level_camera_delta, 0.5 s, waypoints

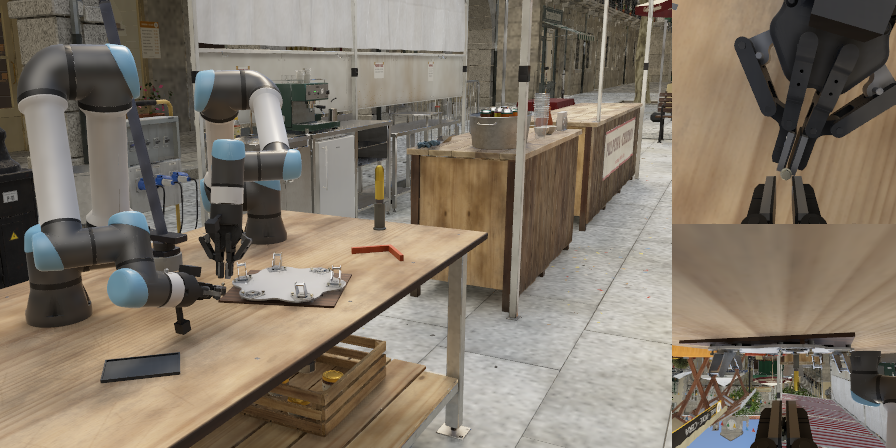R -285 497 1488, 48 30 83, -87 0 50, 3. L -268 452 1520, -5 98 -21, -97 0 23, 11. Camera 576, 0 23 97, 100 2 0

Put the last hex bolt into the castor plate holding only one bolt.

R500500500500500500497 L499512501500502500500
